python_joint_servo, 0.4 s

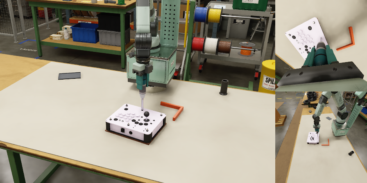R joints -10 30 6 120 -6 31 -47, 394 80 197, 0 0 -100, -93 37 0, 33. Camera 1645 509 829, -84 -31 -45, -34 94 0
arm.servo_j([-0.182, 0.516, 0.109, 2.093, -0.108, 0.541, -0.827])
arm.gripper.move(0.033)

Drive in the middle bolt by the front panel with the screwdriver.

arm.servo_j([-0.183, 0.520, 0.108, 2.100, -0.109, 0.527, -0.825])
arm.gripper.move(0.000)
